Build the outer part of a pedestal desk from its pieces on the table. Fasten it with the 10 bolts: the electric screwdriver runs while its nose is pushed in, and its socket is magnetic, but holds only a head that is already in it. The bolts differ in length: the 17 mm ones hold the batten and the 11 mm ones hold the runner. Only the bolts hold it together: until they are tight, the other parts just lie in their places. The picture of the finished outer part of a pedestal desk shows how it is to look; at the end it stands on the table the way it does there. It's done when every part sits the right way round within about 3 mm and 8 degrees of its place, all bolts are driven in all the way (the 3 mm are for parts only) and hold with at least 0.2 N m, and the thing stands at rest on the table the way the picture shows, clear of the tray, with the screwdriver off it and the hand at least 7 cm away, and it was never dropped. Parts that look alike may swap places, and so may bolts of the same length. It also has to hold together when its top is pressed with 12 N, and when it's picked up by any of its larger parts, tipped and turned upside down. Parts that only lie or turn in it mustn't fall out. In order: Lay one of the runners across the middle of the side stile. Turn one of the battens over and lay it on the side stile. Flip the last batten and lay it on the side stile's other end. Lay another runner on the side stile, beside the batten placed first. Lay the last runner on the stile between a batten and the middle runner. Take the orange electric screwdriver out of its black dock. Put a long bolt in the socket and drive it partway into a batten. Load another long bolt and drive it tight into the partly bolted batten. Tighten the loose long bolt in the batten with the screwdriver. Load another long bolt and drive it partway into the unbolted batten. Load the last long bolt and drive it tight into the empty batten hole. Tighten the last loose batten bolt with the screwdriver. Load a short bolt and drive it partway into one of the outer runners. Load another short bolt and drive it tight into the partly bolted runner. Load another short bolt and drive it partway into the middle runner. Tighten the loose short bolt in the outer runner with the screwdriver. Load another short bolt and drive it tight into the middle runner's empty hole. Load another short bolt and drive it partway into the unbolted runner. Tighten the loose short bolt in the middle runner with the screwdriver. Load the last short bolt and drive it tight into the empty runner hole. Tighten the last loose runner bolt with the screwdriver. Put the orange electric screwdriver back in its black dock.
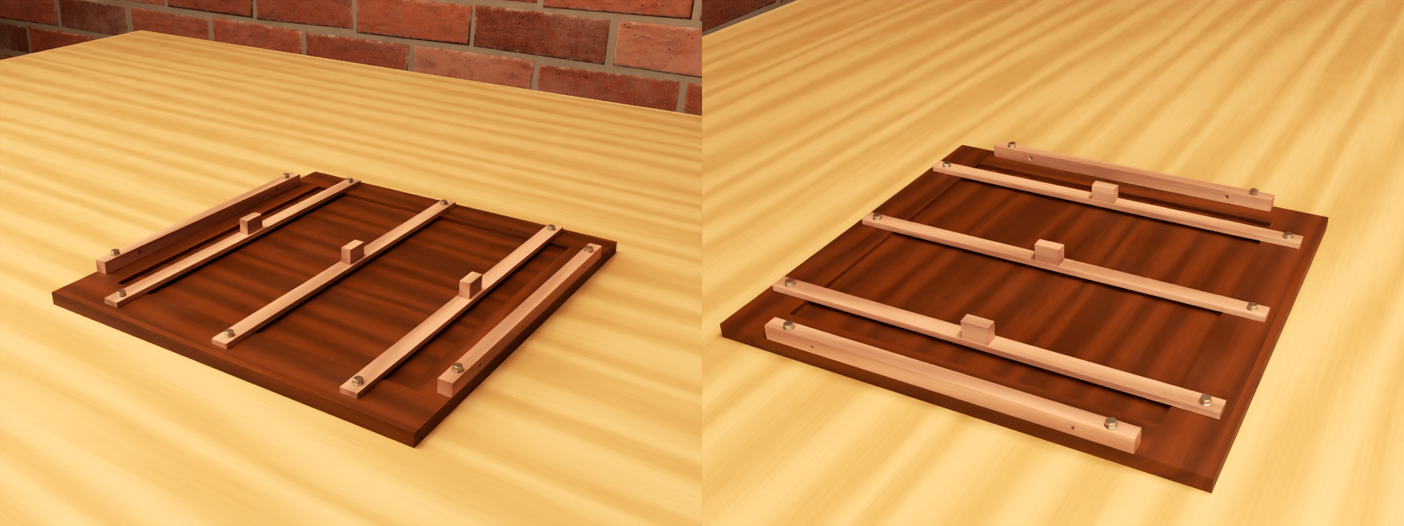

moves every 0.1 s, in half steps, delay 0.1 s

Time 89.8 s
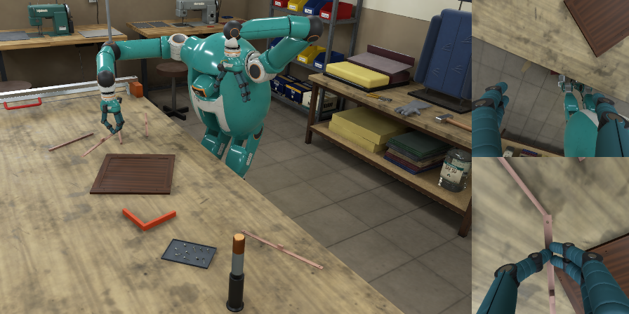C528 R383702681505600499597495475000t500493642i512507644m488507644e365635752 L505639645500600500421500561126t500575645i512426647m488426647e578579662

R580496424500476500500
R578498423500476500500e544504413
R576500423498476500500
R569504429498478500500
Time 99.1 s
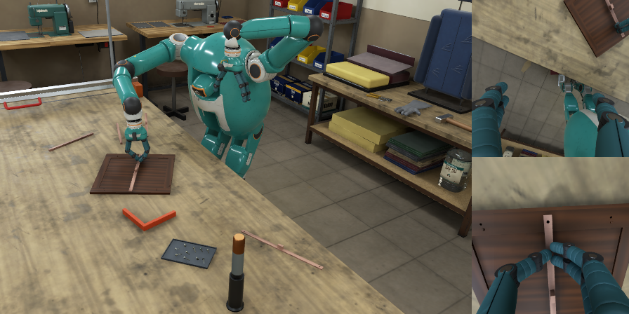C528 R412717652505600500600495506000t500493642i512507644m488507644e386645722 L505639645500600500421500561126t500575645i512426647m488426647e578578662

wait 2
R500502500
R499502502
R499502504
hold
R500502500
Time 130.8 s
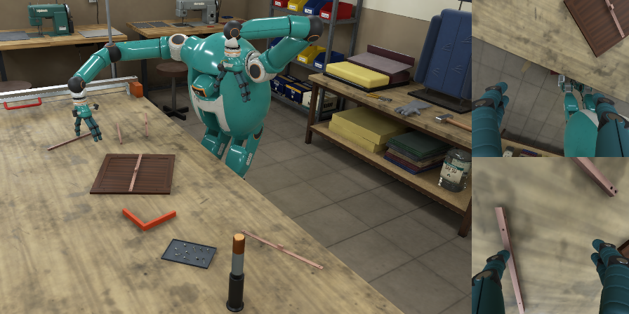C528 R346714695511599492580486442126t500427646i512573646m488573646e362638769 L505639645500600500421500561126t500575645i512426647m488426647e578579662

R500504500
R500504500
R500504500
R500504500
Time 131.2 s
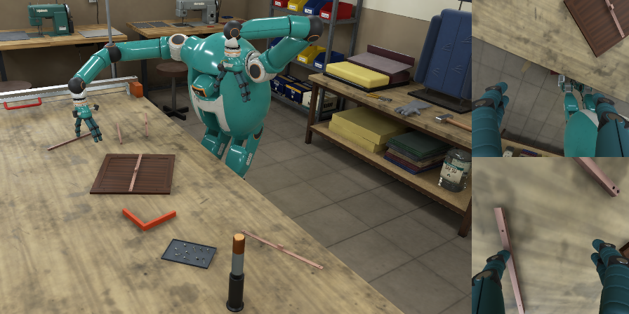C528 R346715695511599492580486442126t500427646i512573646m488573646e362638769 L505639645500600500421500561126t500575645i512426647m488426647e578579662

R500504500
R500504500t500499500
R500500500
hold
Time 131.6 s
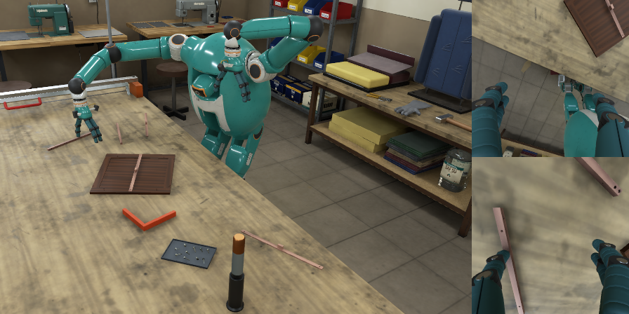C528 R346716695511599492580487442126t500426645i512573646m488573646e362638769 L505639645500600500421500561126t500575645i512426647m488426647e578579662

hold
hold
Rt500501500
hold
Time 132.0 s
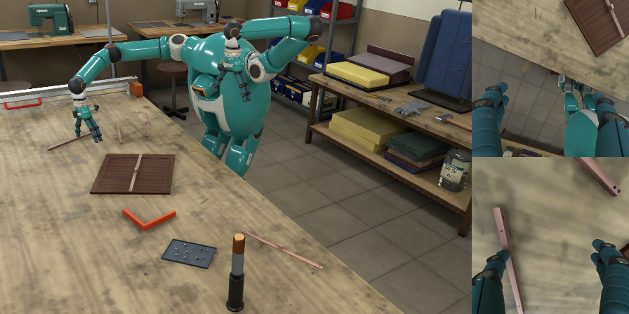C528 R346715695511599492580486442126t500426646i512573646m488573646e362638769 L505639645500600500421500561126t500575645i512426647m488426647e578579662

hold
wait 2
R498502500
R496504501
R497504503
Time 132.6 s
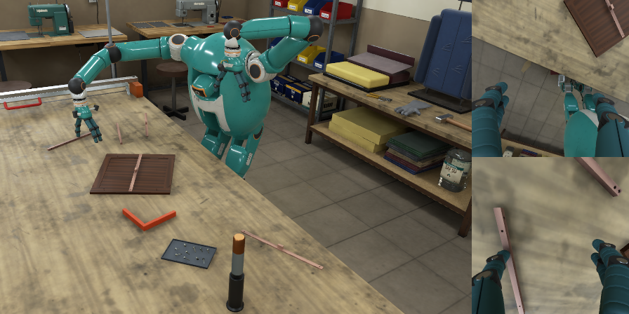C528 R345716696511599492580486442126t500427646i512573646m488573646e362638769 L505639645500600500421500561126t500575645i512426647m488426647e578579662

R495504505t500499500
R493504506
R491504506
R491502506
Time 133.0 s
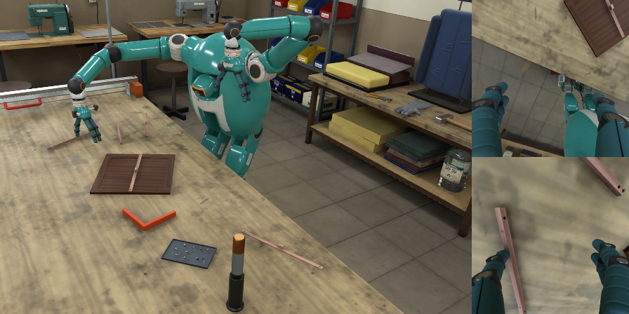C528 R344716697511599492580487442126t500425645i512573646m488573646e362639769 L505639645500600500421500561126t500575645i512426647m488426647e578579662

R493502504
R493500504t500502500
R493498504t500501500
R493494506
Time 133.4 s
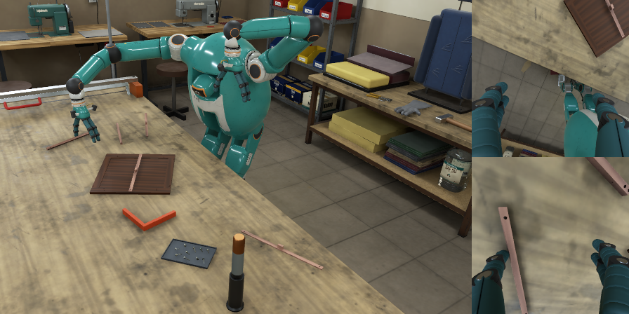C528 R342716698511599492580486442126t500426645i512573646m488573646e362639770 L505639645500600500421500561126t500575645i512426647m488426647e578579662

R495490505t500506500i500494500m500494500
R497488505t500512500i500487500m500487500
R496488507500500502500t500512500i500488500m500488500
R491488513503502503500t500509500i500488500m500488500
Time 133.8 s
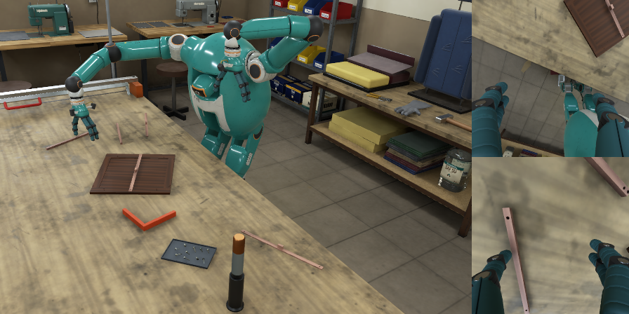C528 R341714699511599492580486442111t500435646i512563647m488563647e361637771 L505639645500600500421500561126t500575645i512426647m488426647e578579662

R487490516503500503500t500506500i500488500m500488500
R488494519503500505500t500505500i500488500m500488500
R487498522505500505500t500505500i500488499m500488499
R485500522505500505500t500507500i500488494m500488494
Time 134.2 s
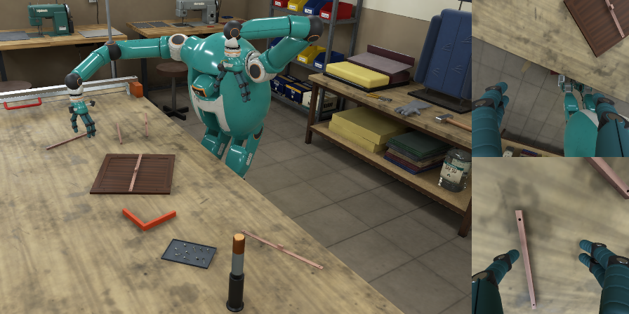C528 R339712702508599494580490442091t500443646i512551647m488551647e361636773 L505639645500600500421500561126t500575645i512426647m488426647e578579662

R487502522503500505500t500508500i500488489m500488489
R487500522503500505500t500509500i500487486m500487486
R486498520503500505500t500509496i500489490m500489490
R486500518503500505500t500510492i500490494m500490494
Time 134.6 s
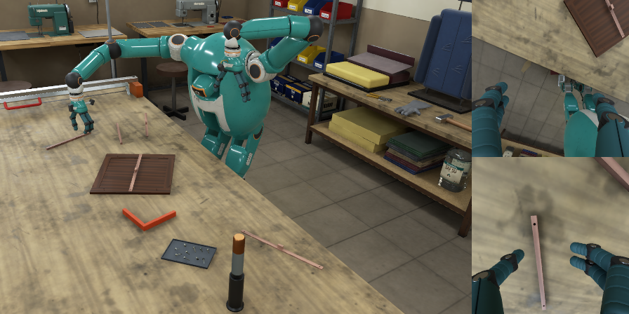C528 R336712707504600497581495441066t500451646i512535636m488535636e361635776 L505639645500600500421500561126t500575645i512426647m488426647e578579662

R485502516503500505500t500509489i500491498m500491498
R489500513503500503500t500512487i500494499m500494499
R494500508503500503500t500510491i500495500m500495500
Rt500509495i500495500m500495500
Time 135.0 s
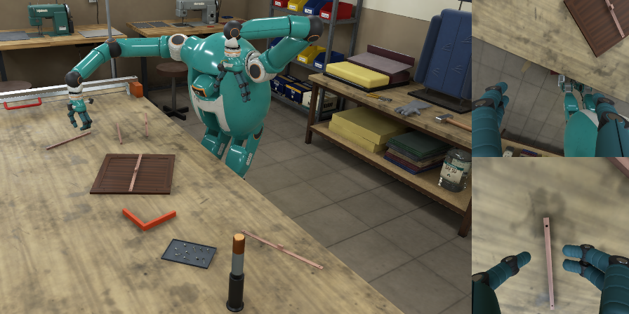C528 R333712710501600499581499441042t500465635i512524631m488524631e361634777 L505639645500600500421500561126t500575645i512426647m488426647e578579662

R500500500t500506499
Rt500505500
Rt500505500i500500499m500499500
Rt500505499i500498499m500498499
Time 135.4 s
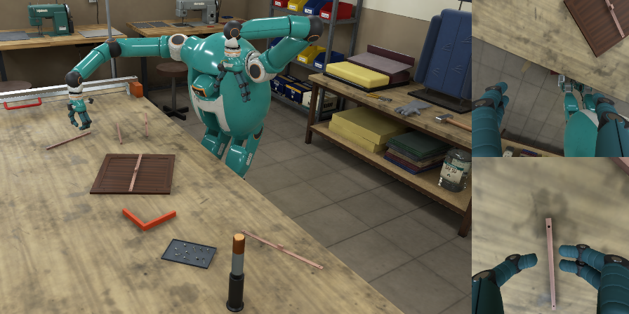C528 R333712711500600500581500441027t500475630i512519631m488519631e361634777 L505639645500600500421500561126t500575645i512426647m488426647e578579662

Rt500509496i500494497m500494497
Rt500510495i500492497m500492496
hold
Rt500497503i500505502m500505502
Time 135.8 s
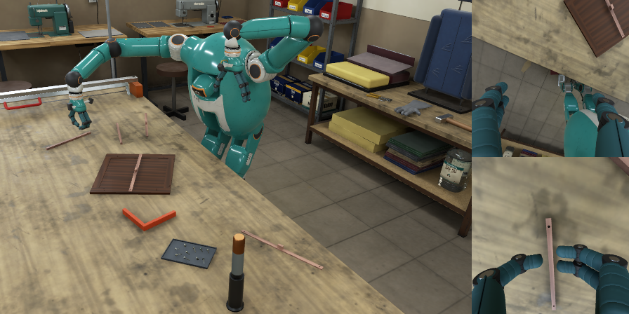C528 R333712711500600500581500441011t500484626i512513628m488513628e361634777 L505639645500600500421500561126t500575645i512426647m488426647e578579662

hold
Ri500506503
hold
hold
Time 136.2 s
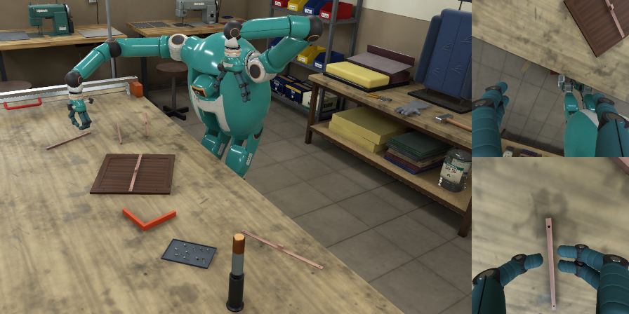C528 R333712711500600500581500441020t500481629i512518630m488518630e361634777 L505639645500600500421500561126t500575645i512426647m488426647e578579662

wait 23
R500506500
R498520500
R498534500
R498544500
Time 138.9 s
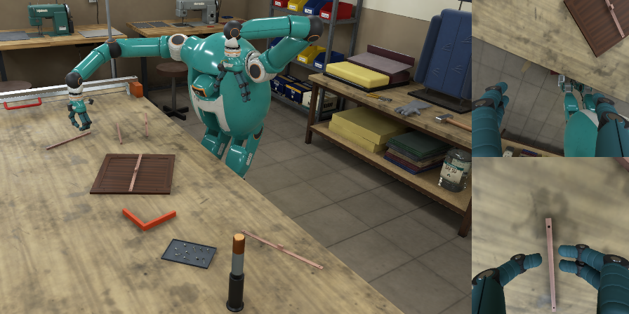C528 R332714711500600500581500441022t500480630i512519631m488519630e361635777 L505639645500600500421500561126t500575645i512426647m488426647e578579662

R498542500500498498500
R498530500e501510489
R500514498500500500500
hold
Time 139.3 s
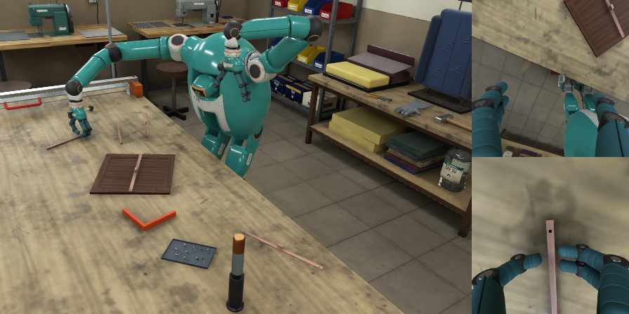C528 R332723711501600500581499442022t500480630i512519631m488519630e361639774 L505639645500600500421500561126t500575645i512426647m488426647e578578662

R500502502
hold
hold
hold
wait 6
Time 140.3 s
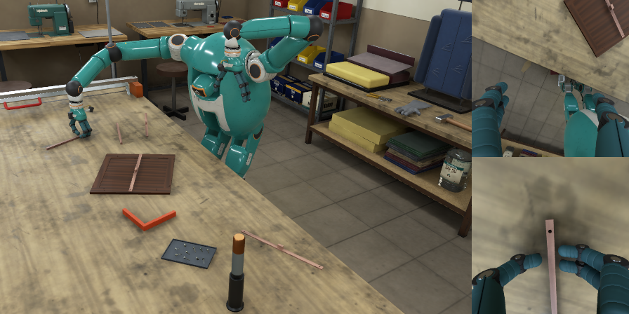C528 R332723711500600500581500442022t500480630i512519631m488519630e361639775 L505639645500600500421500561126t500575645i512426647m488426647e578578662

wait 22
R500502500
R500504500
R500506500
R500506500
R500506500
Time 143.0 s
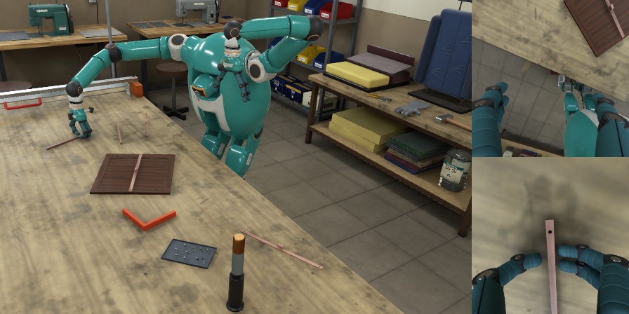C528 R332724711501600500581500442022t500480630i512519631m488519630e361639774 L505639645500600500421500561126t500575645i512426647m488426647e578578662

R500506500
R500500500
hold
hold
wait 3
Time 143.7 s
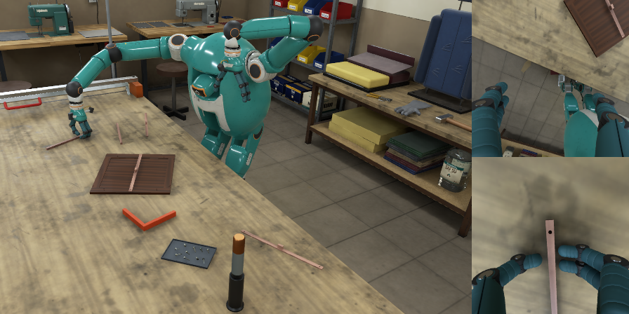C528 R332724711500600500581500442022t500480629i512519631m488519630e361640774 L505639645500600500421500561126t500575645i512426647m488426647e578578662

hold
Rt500504500i500497500m500498500
Rt500505500i500495500m500495500
Rt500506500i500495500
Ri500495500m500495500
Rt500503500i500495500m500495500
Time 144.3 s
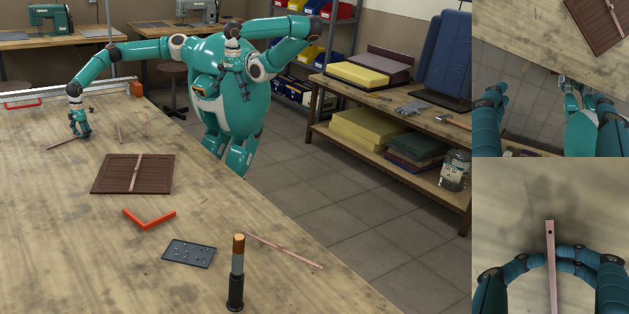C528 R332724711500600500581500442012t500485629i512514631m488515630e361640774 L505639645500600500421500561126t500575645i512426647m488426647e578578662

Rt500503500i500495500m500495500
Rt500503500i500495500m500495500
Rt500499500i500499500m500500501
Rt500501498i500498498m500499499
Rt500504497i500497498m500497498
